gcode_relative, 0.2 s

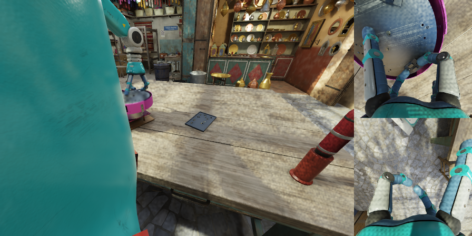R 375 -272 279, 0 -1 -100, 100 -9 0, 8, tips 0 -11 111, 96 0 109, 0 11 111, -96 0 108. L 237 658 128, -7 -7 -99, -69 73 -1, 26, tips 0 20 111, 87 0 116, 0 -19 111, -81 0 119. Base. Head 60 32. Camera 121 78 315, 42 74 -52, 87 -50 0

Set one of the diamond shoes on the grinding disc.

T1 G91 G1 X0.0 Y0.0 Z0.0 A0.0 B0.0 C0.0 S7.4
T2 G91 G1 X0.3 Y-0.9 Z-1.8 A0.0 B0.0 C0.0 S10.8
